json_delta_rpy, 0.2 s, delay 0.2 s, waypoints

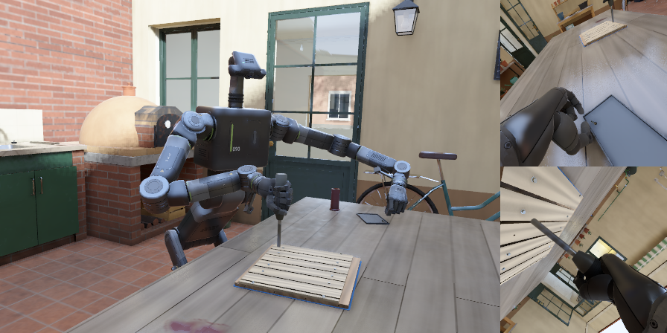R 529 -205 937, 76 -64 -10, 63 76 -14, 0, tips 35 63 102, 20 36 69, 6 35 70, -9 31 65, -21 30 62. L 454 479 790, -15 -20 -97, -63 78 -7, 7, tips 17 -31 106, 18 -63 108, 7 -43 74, -10 -40 66, -21 -39 60. Base. Camera 1284 -922 1198, -77 62 -14, 62 78 3

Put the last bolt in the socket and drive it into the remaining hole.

{"right": {"position": {"x": -0.3, "y": -0.2, "z": 0.8}, "rotation": {"roll": 0.3, "pitch": 0.4, "yaw": 0.1}, "thumb": {"thumb_x": -0.7, "thumb_y": 1.8, "thumb_z": -1.2}, "index": {"index_x": 1.7, "index_y": 10.1, "index_z": -12.9}, "middle": {"middle_x": 0.5, "middle_y": 7.0, "middle_z": -13.0}, "ring": {"ring_x": -1.7, "ring_y": 12.1, "ring_z": -11.2}, "little": {"little_x": -1.2, "little_y": 11.2, "little_z": -15.7}}, "left": {"position": {"x": -9.2, "y": -7.7, "z": -23.3}, "rotation": {"roll": -0.1, "pitch": 0.1, "yaw": -3.9}, "thumb": {"thumb_x": 0.1, "thumb_y": 0.4, "thumb_z": 0.0}, "index": {"index_x": 0.0, "index_y": 0.1, "index_z": -0.1}, "middle": {"middle_x": 0.0, "middle_y": -0.1, "middle_z": 0.2}, "ring": {"ring_x": 0.0, "ring_y": 0.1, "ring_z": 0.0}, "little": {"little_x": 0.1, "little_y": -0.1, "little_z": 0.0}}, "base": {"forward": 0.1, "left": -0.1, "turn_left": 0.0}}
